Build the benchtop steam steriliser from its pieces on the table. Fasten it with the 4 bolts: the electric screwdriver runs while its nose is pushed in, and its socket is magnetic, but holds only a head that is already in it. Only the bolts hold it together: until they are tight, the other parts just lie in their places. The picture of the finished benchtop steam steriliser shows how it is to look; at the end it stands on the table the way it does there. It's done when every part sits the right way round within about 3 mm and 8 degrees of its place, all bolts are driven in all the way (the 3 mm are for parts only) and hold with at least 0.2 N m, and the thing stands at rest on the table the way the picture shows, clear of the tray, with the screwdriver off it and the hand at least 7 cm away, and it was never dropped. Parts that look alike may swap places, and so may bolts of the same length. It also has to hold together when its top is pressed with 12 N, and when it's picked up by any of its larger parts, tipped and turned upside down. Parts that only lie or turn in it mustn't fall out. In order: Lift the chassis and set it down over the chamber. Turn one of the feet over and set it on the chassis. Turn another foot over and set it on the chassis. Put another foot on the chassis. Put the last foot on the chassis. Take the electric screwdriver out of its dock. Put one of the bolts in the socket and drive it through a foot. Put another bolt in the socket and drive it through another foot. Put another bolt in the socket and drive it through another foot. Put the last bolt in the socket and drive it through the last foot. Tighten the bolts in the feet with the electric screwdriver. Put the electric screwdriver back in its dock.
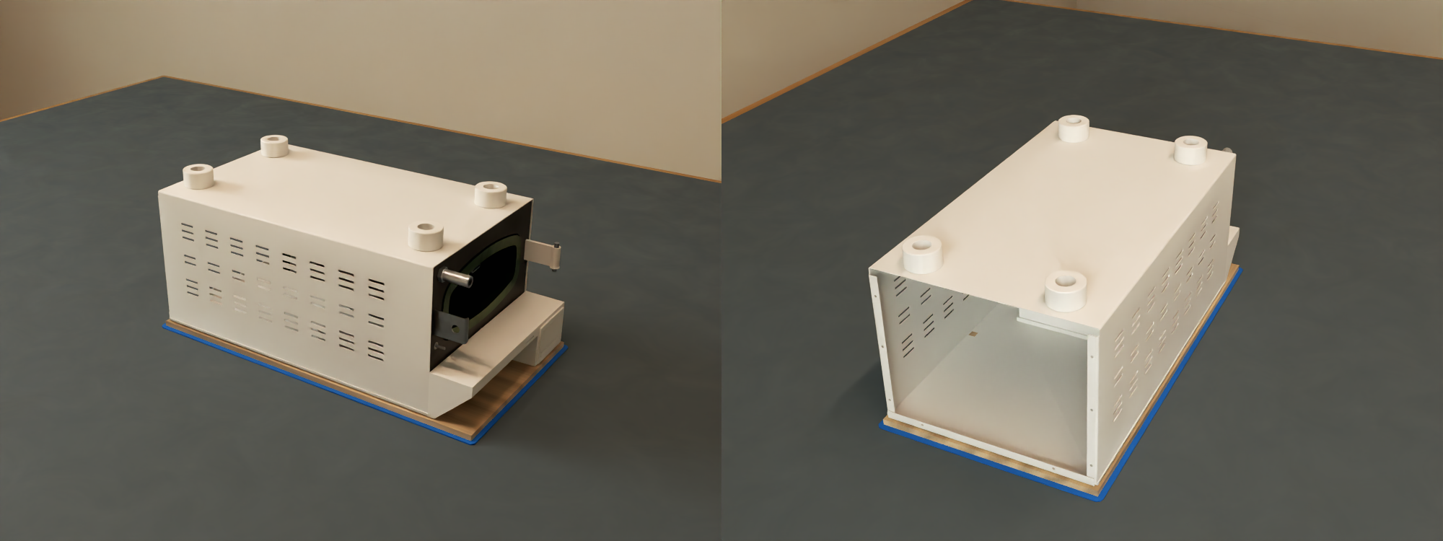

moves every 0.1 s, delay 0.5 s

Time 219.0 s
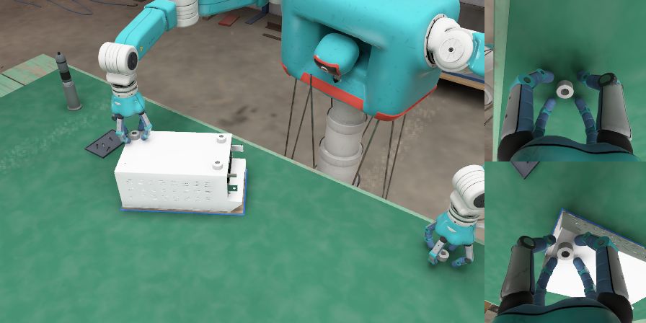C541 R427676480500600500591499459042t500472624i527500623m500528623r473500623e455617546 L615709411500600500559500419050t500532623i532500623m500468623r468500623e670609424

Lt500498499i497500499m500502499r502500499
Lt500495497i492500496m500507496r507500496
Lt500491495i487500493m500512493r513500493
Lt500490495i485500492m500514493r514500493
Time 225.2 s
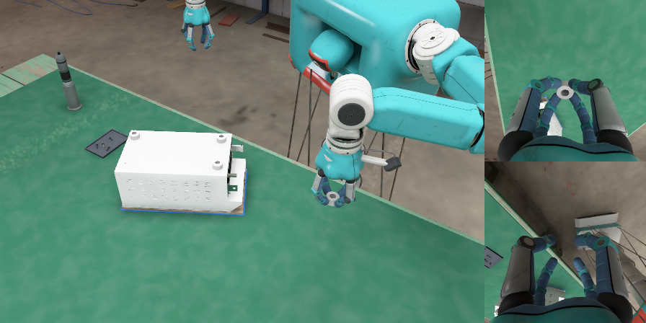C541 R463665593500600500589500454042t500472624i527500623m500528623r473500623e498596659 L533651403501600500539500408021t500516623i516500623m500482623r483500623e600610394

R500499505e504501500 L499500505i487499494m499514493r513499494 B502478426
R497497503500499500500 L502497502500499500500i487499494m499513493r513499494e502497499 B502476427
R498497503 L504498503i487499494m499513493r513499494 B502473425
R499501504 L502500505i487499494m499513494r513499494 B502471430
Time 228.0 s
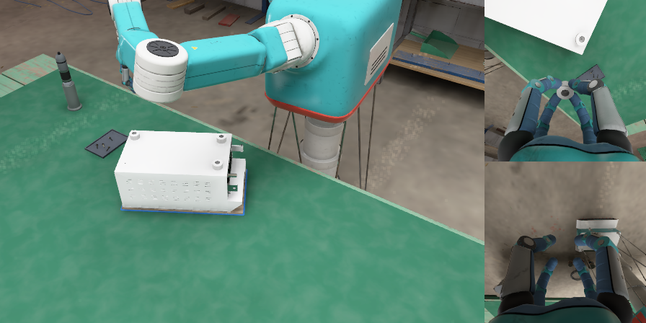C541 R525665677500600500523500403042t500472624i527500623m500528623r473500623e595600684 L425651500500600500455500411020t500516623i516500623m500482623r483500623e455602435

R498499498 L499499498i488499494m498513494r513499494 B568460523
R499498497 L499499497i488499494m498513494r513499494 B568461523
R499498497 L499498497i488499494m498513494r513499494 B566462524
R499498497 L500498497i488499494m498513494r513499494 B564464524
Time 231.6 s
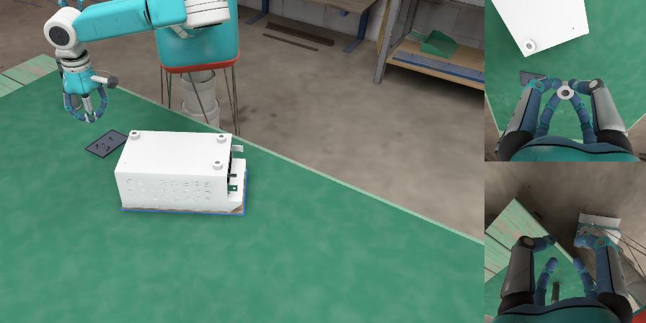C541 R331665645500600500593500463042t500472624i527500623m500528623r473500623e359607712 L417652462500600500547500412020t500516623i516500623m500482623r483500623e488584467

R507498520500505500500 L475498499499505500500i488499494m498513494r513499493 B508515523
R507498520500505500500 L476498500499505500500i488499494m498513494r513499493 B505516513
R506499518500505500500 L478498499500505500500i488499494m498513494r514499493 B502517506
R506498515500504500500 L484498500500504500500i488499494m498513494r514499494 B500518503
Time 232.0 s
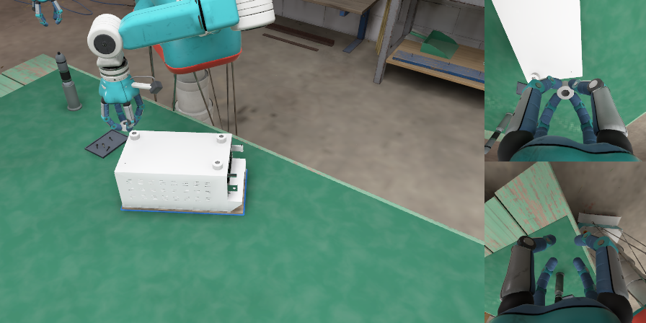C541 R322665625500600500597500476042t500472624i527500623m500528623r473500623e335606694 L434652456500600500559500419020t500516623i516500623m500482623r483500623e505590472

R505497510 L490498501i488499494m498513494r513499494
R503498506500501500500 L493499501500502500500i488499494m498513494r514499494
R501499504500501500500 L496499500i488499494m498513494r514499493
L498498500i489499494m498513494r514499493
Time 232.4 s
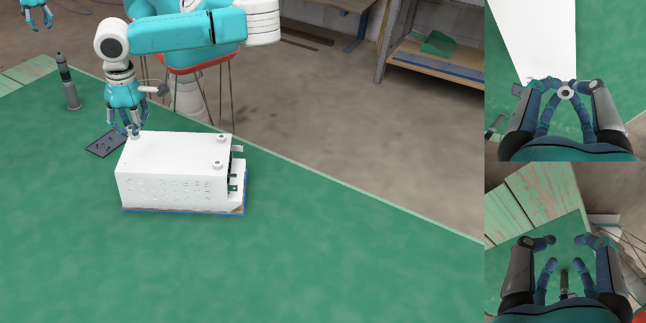C541 R319665621500600500597500476042t500472624i527500623m500528623r473500623e330604693 L431652452501600500559500419020t500515623i516500623m500482623r483500623e502598468

Li489499494m498513494r514499493
Li488499495m498513494r514499494
Li488499495m498513494r514499494
Li488499495m498513494r514499493
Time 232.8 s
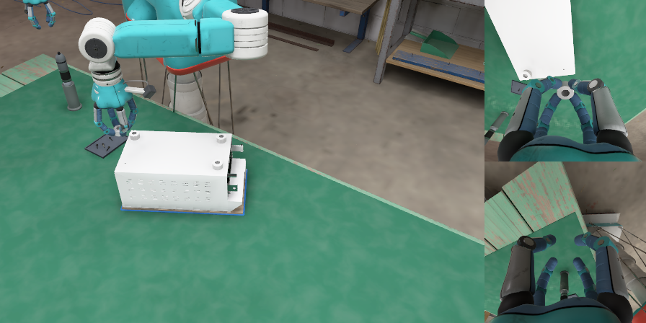C541 R320665624500600500597500474042t500472624i527500623m500528623r473500623e331603695 L427652452501600500557500418020t500515623i516500623m500482623r483500623e499601465

Li488499494m498514494r514499493
Li488499494m497514494r514499493
Li488499494m497513494r513499494 B500500500
L500500500i488499494m497513493r513499493
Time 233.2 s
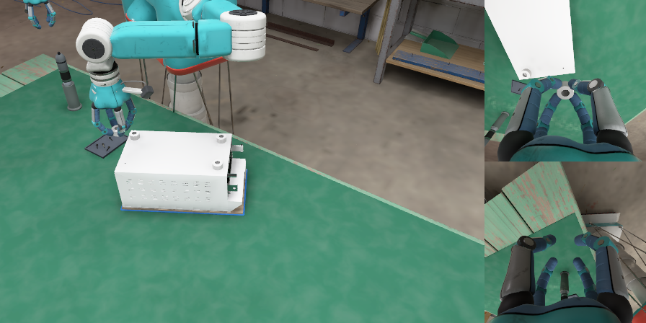C541 R320665624500600500597500474042t500472624i527500623m500528623r473500623e331603696 L427652452501600500557500418020t500515623i516500623m500482623r483500623e498601465

L499504500i488499494m497513493r513499493
R501498500 L503508502500499500500i488499495m497513494r514499494
L503517503i489499495m497513494r513499494
R500499499 L500525502500499500500i489499495m497513494r514499494
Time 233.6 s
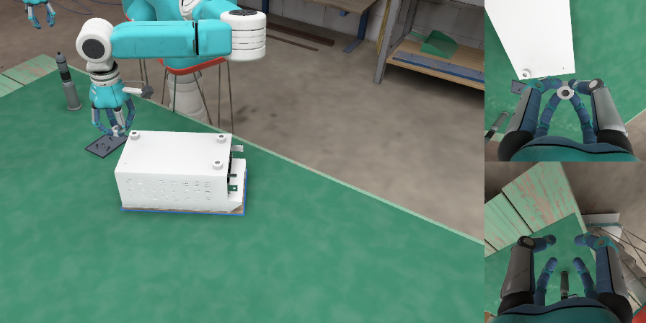C541 R320665624500600500597500474042t500472624i527500623m500528623r473500623e331603695 L427651452501600500557500418020t500515623i516500623m500482623r483500623e497601465

L498528502500499501500i488499494m497513494r514499493
L499527503500498501500i488499494m497513494r515499493
L500520503i488499494m497513494r514499493
R501498501 L499513502i489499494m497513494r514499493
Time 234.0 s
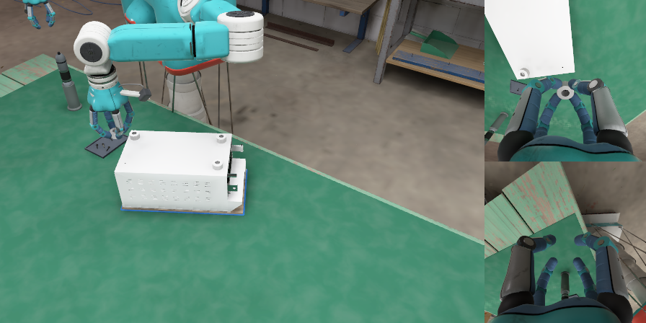C541 R320665625500600500596500473042t500472624i527500623m500528623r473500623e331603696 L427656453501600500557500418020t500515623i516500623m500482622r483500623e498602465

L499506501i489499494m497513494r514499493
Lt499492496i489499495m497513494r514499494
R501498502 Li489499495m497513494r514499493
L499497500i489499495m497513494r514499493
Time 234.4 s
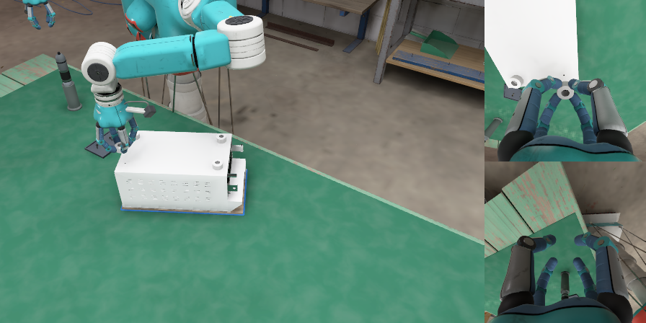C541 R320665624500600500596500474042t500472624i527500623m500528623r473500623e331603695 L426667454500600500559500419020t500515623i516500623m500482622r483500623e498605464

L499498500i489499495m497513494r514499493
Li489499495m497513494r514499493
Li489499495m497513494r514499494
Li489499495m497513494r514499493
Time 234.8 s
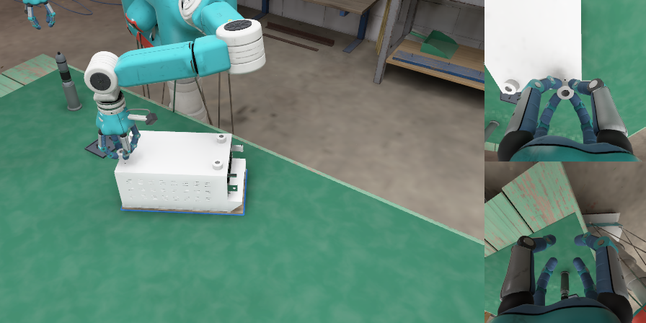C541 R320665624500600500597500474042t500472624i527500623m500528623r473500623e331603695 L426670454500600500559500419020t500516623i516500623m500482622r483500623e498606464

Li489499495m497513494r514499493
Li489499495m497513494r514499493
Li489499495m497513494r514499493
Li489499495m497513494r514499493
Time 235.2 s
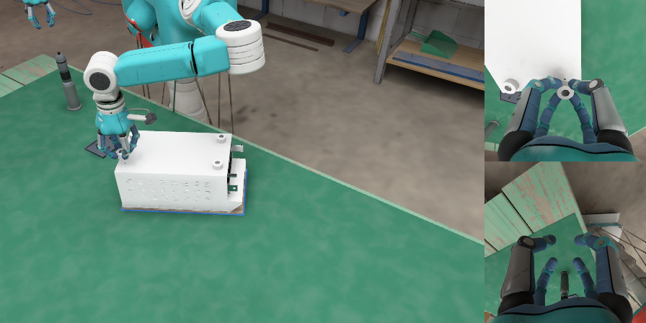C541 R320665624500600500597500474042t500472624i527500623m500528623r473500623e331603696 L426670454500600500559500419020t500516623i516500623m500482622r483500623e497606464

Li489499495m497513494r514499493
Li489499495m497513494r514499493
L501501500i489499495m497513494r514499493
L501504501i489499495m497513494r514499493
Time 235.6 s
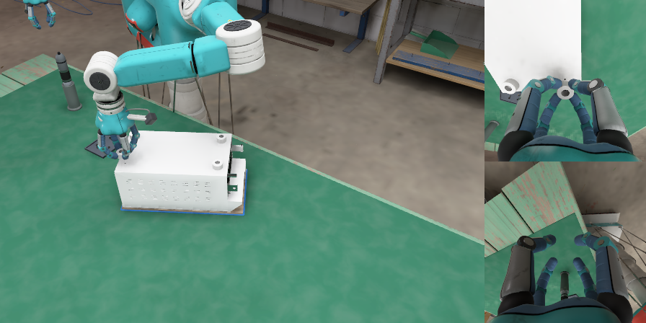C541 R320665624500600500597500474042t500472624i527500623m500528623r473500623e331603695 L426670454500600500559500419020t500516623i516500623m500482622r483500623e497606464

L502508501i489499495m497513494r514499493
L502510501i489499495m497513494r514499493
L501509501500501500500i489499495m497513494r514499493
L501506500i489499495m497513494r514499493
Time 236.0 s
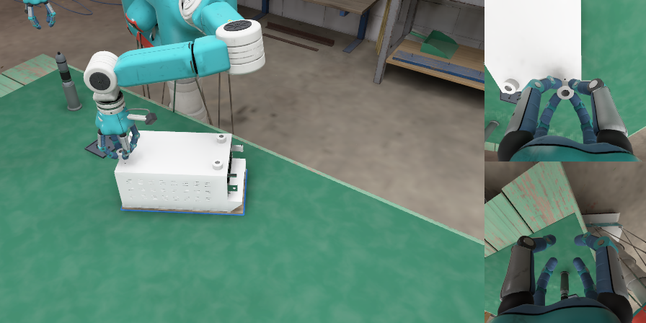C541 R320665624500600500597500474042t500472624i527500623m500528623r473500623e331603695 L426670454500600500559500419020t500516623i516500623m500482622r483500623e497606464

L501503500i489499495m497513494r514499493
L501501500i489499495m497513494r514499493
Li489499495m497513494r514499493
L500499500t500494498i492499497m498510496r510499496
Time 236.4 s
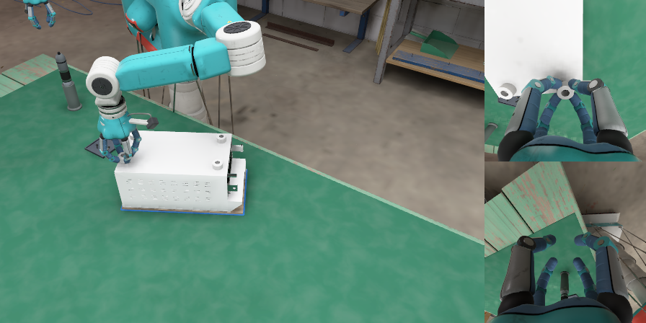C541 R320665624500600500597500474042t500472624i527500623m500528623r473500623e331603695 L426675454500600500559500419020t500516623i516500623m500482622r483500623e497608464

Lt500498499i498500499m499503499r503500499
Lt500501500i501500500m500499500r499500500
Lt500502500i502500500m500498500r498500500
Lt500503500i503500500m500497500r497500500
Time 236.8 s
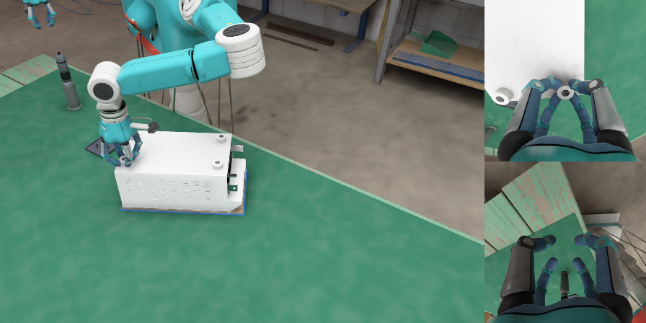C541 R320665624500600500597500474042t500472624i527500623m500528623r473500623e331603695 L426676454500600500559500419020t500516623i516500623m500482622r483500623e497608463

Lt500505500i505500500m500496500r496500500
Lt500509500i509500500m500491500r491500500
Lt500508500m500494500r493500500
hold
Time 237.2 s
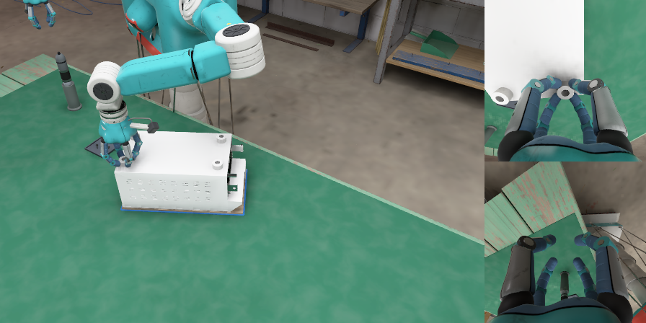C541 R320665624500600500597500474042t500472624i527500623m500528623r473500623e331603695 L426676454500600500559500419023t500517623i518500623m500481623r481500623e497609463

hold
hold
hold
hold
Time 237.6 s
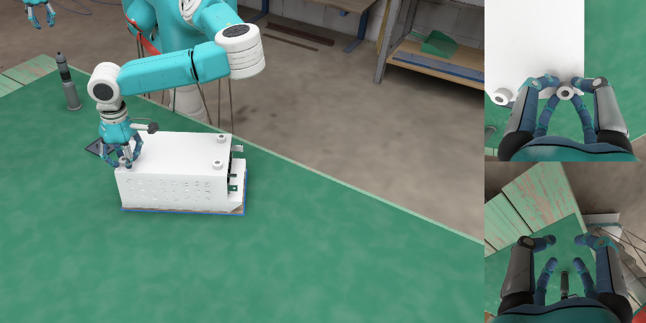C541 R320665624500600500597500474042t500472624i527500623m500528623r473500623e331603695 L426676454500600500559500419036t500524623i524500623m500475623r476500623e497609463

hold
hold
hold
hold
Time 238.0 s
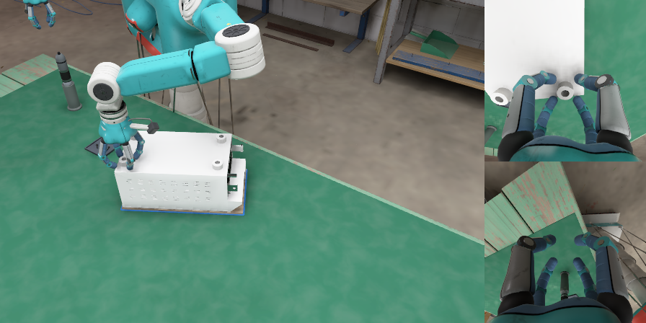C541 R320665624500600500597500474042t500472624i527500623m500528623r473500623e331603695 L426676454500600500559500419041t500527623i527500623m500473623r473500623e497609463

hold
hold
hold
hold
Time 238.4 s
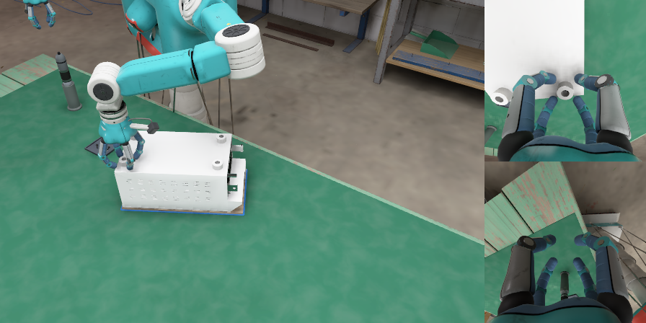C541 R320665624500600500597500474042t500472624i527500623m500528623r473500623e331603695 L426676454500600500559500419041t500527623i527500623m500473623r473500623e497609463

hold
hold
hold
hold
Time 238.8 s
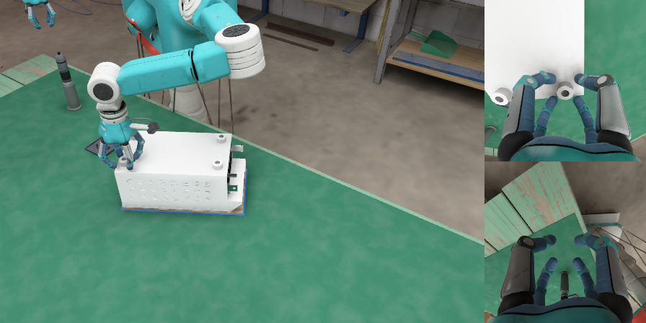C541 R320665624500600500597500474042t500472624i527500623m500528623r473500623e331603695 L426676454500600500559500419041t500527623i527500623m500473623r473500623e497609463

hold
hold
hold
hold
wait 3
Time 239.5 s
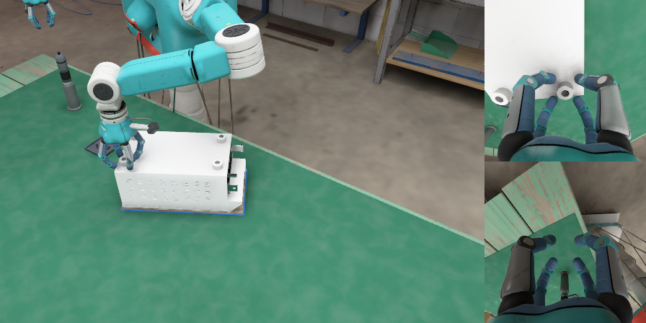C541 R320665624500600500597500474042t500472624i527500623m500528623r473500623e331603695 L426676454500600500559500419041t500527623i527500623m500473623r473500623e497609463

hold
hold
hold
hold
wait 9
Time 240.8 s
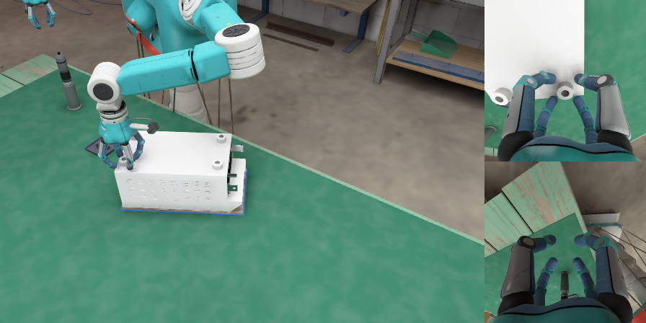C541 R320665624500600500597500474042t500472624i527500623m500528623r473500623e331603695 L426676454500600500559500419041t500527623i527500623m500473623r473500623e497609463

hold
hold
hold
hold
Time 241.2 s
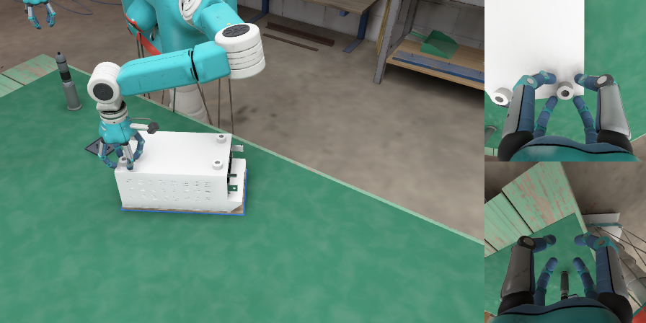C541 R320665624500600500597500474042t500472624i527500623m500528623r473500623e331603695 L426676454500600500559500419041t500527623i527500623m500473623r473500623e497609463

hold
hold
hold
hold
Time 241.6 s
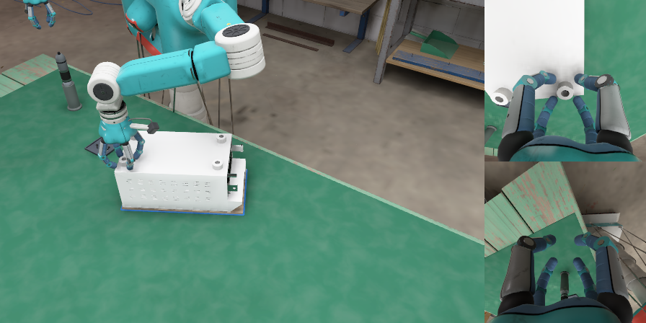C541 R320665624500600500597500474042t500472624i527500623m500528623r473500623e331603695 L426676454500600500559500419041t500527623i527500623m500473623r473500623e497609463

hold
hold
hold
hold
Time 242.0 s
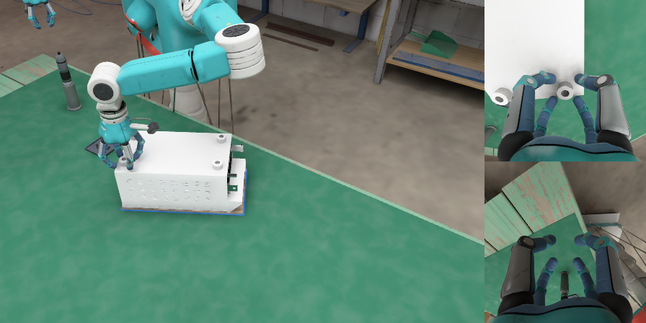C541 R320665624500600500597500474042t500472624i527500623m500528623r473500623e331603695 L426676454500600500559500419041t500527623i527500623m500473623r473500623e497609463

hold
hold
hold
hold
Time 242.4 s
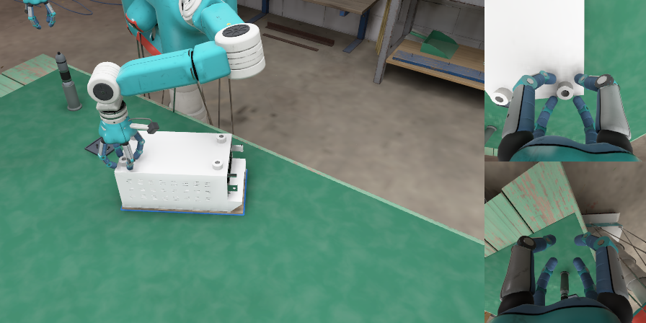C541 R320665624500600500597500474042t500472624i527500623m500528623r473500623e331603695 L426676454500600500559500419041t500527623i527500623m500473623r473500623e497609463

hold
hold
hold
hold
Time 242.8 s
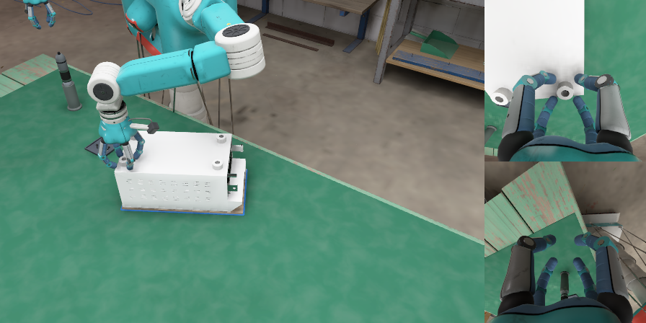C541 R320665624500600500597500474042t500472624i527500623m500528623r473500623e331603695 L426676454500600500559500419041t500527623i527500623m500473623r473500623e497609463

hold
hold
hold
hold
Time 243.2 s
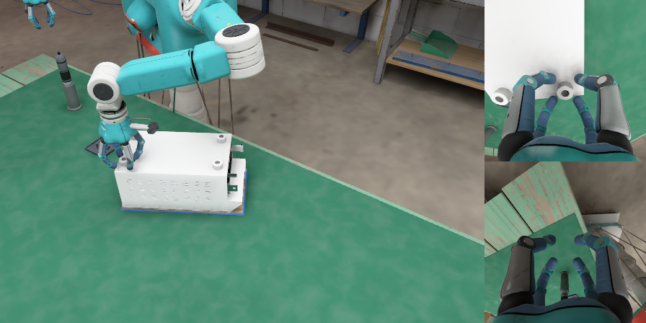C541 R320665624500600500597500474042t500472624i527500623m500528623r473500623e331603695 L426676454500600500559500419041t500527623i527500623m500473623r473500623e497609463

hold
hold
hold
hold
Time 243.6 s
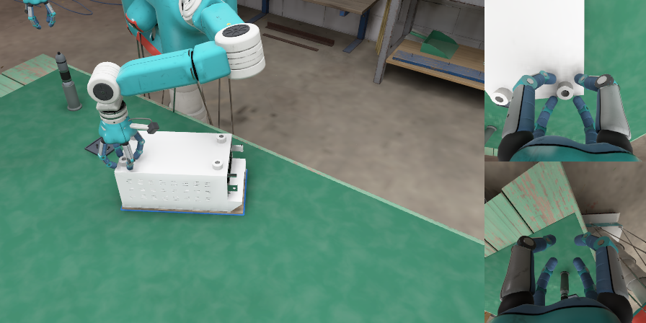C541 R320665624500600500597500474042t500472624i527500623m500528623r473500623e331603695 L426676454500600500559500419041t500527623i527500623m500473623r473500623e497609463

hold
hold
hold
hold
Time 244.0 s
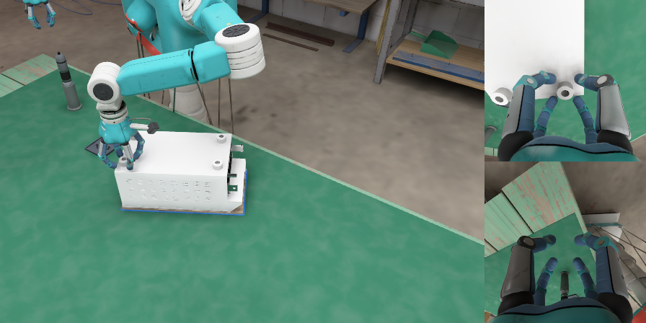C541 R320665624500600500597500474042t500472624i527500623m500528623r473500623e331603695 L426676454500600500559500419041t500527623i527500623m500473623r473500623e497609463

hold
hold
hold
hold
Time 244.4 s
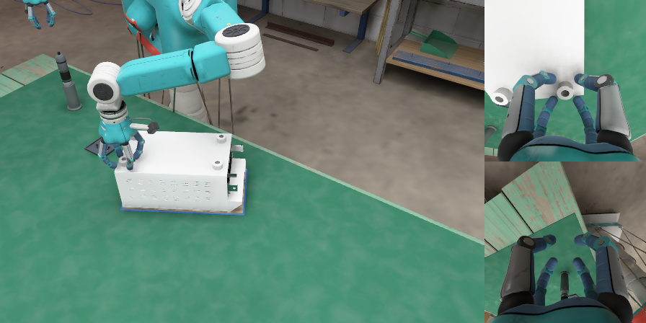C541 R320665624500600500597500474042t500472624i527500623m500528623r473500623e331603695 L426676454500600500559500419041t500527623i527500623m500473623r473500623e497609463

hold
hold
hold
hold
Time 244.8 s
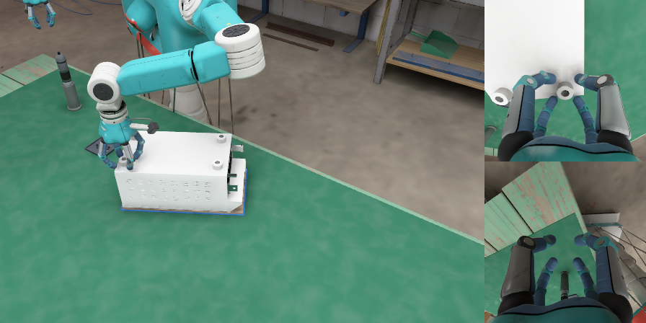C541 R320665624500600500597500474042t500472624i527500623m500528623r473500623e331603695 L426676454500600500559500419041t500527623i527500623m500473623r473500623e497609463

hold
hold
hold
hold
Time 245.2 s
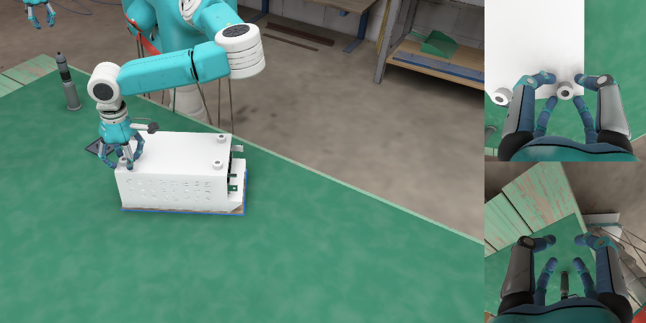C541 R320665624500600500597500474042t500472624i527500623m500528623r473500623e331603695 L426676454500600500559500419041t500527623i527500623m500473623r473500623e497609463

hold
hold
hold
hold
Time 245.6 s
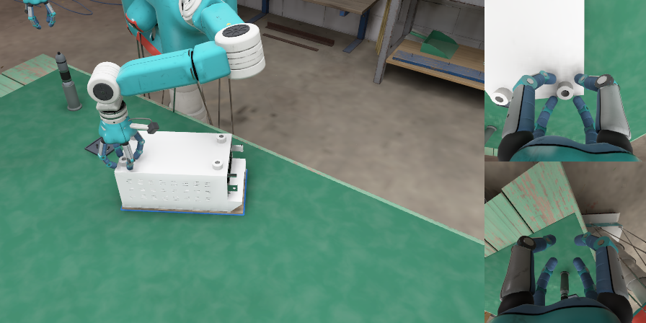C541 R320665624500600500597500474042t500472624i527500623m500528623r473500623e331603695 L426676454500600500559500419041t500527623i527500623m500473623r473500623e497609463

hold
hold
hold
hold
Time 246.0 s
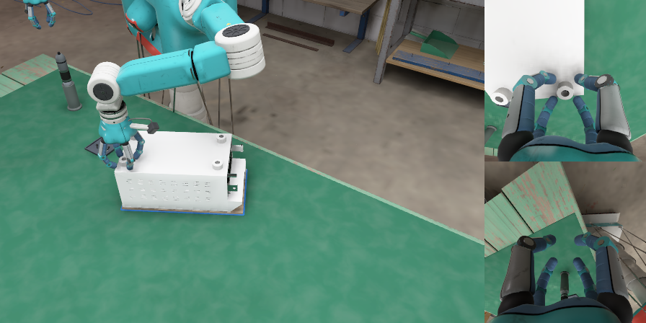C541 R320665624500600500597500474042t500472624i527500623m500528623r473500623e331603695 L426676454500600500559500419041t500527623i527500623m500473623r473500623e497609463

hold
hold
hold
hold
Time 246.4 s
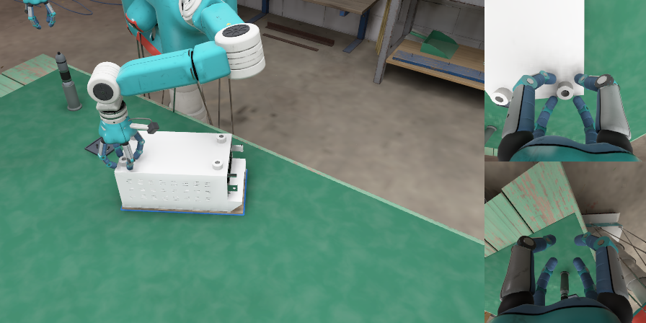C541 R320665624500600500597500474042t500472624i527500623m500528623r473500623e331603695 L426676454500600500559500419041t500527623i527500623m500473623r473500623e497609463

hold
hold
hold
hold
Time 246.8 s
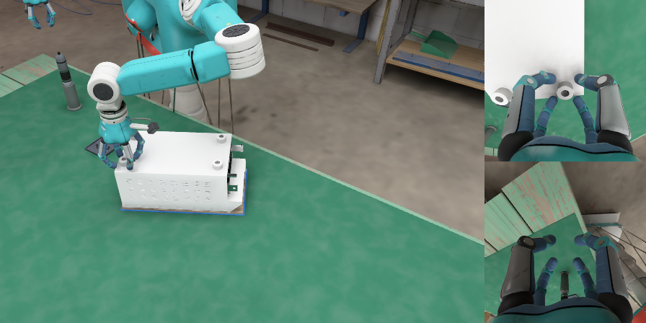C541 R320665624500600500597500474042t500472624i527500623m500528623r473500623e331603695 L426676454500600500559500419041t500527623i527500623m500473623r473500623e497609463

hold
hold
hold
hold
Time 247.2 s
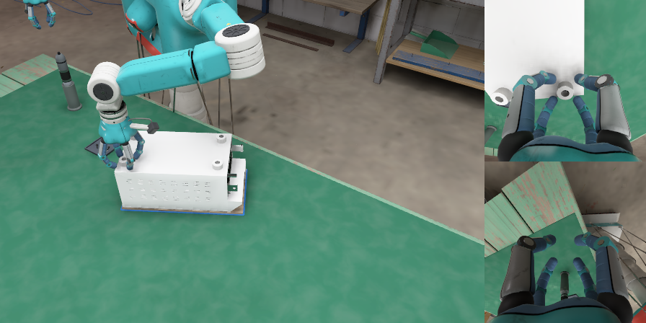C541 R320665624500600500597500474042t500472624i527500623m500528623r473500623e331603695 L426676454500600500559500419041t500527623i527500623m500473623r473500623e497609463

hold
hold
hold
hold
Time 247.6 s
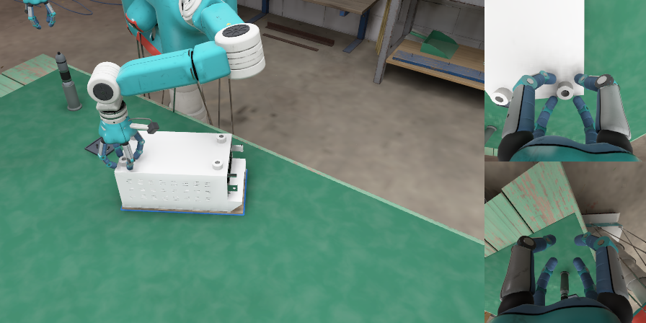C541 R320665624500600500597500474042t500472624i527500623m500528623r473500623e331603695 L426676454500600500559500419041t500527623i527500623m500473623r473500623e497609463

hold
hold
hold
hold
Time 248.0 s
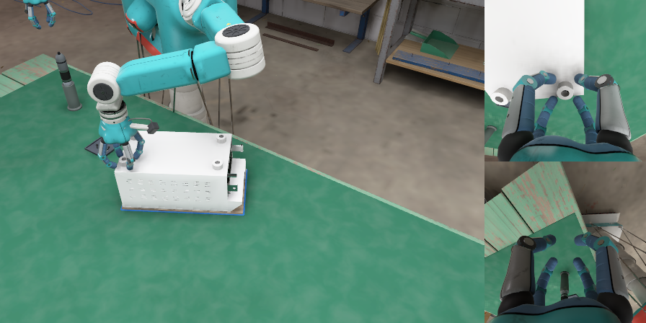C541 R320665624500600500597500474042t500472624i527500623m500528623r473500623e331603695 L426676454500600500559500419041t500527623i527500623m500473623r473500623e497609463

hold
L501497501
L501492501
L499487503500501500500t500507500i507500500m500493500r493500500
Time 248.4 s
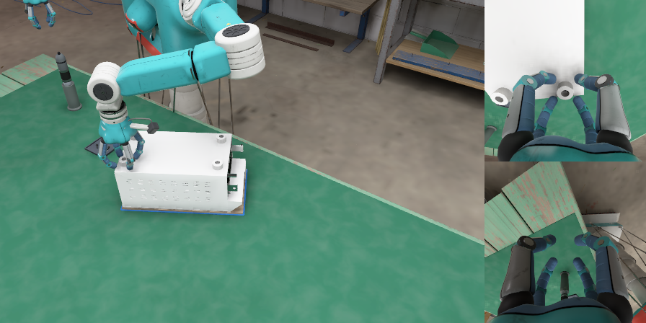C541 R320665624500600500597500474042t500472624i527500623m500528623r473500623e331603695 L426676454500600500559500419041t500527623i527500623m500473623r473500623e497609463

L495482508500505500500t500512500i512500500m500487500r488500500
L489481517500511500500t500511500
L482485527500518500500
L477489535500522500500m500497500
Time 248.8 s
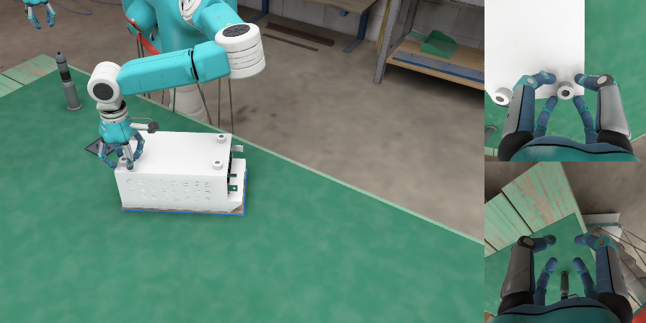C541 R320665624500600500597500474042t500472624i527500623m500528623r473500623e331603695 L426675454500600500559500419041t500527623i527500623m500473623r473500623e497608464

L475491539500524500500
L475492539500525500500i501500500
L475492540500526500500
L475492540500526500500
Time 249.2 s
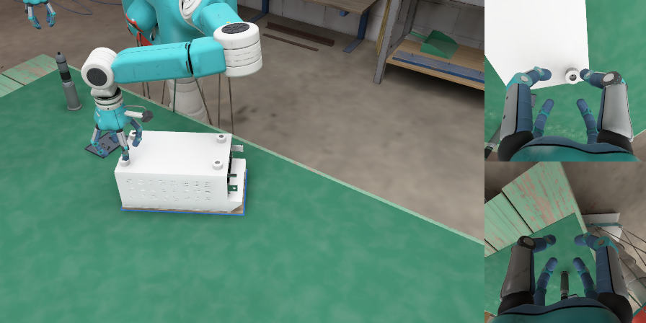C541 R320665624500600500597500474042t500472624i527500623m500528623r473500623e331603695 L420668463500600500541500409065t500539623i539500623m500461623r461500623e494608462

L474492540500525500500e458509498
L474492539500525500500
L474492539500525500500
L474493540501525500500
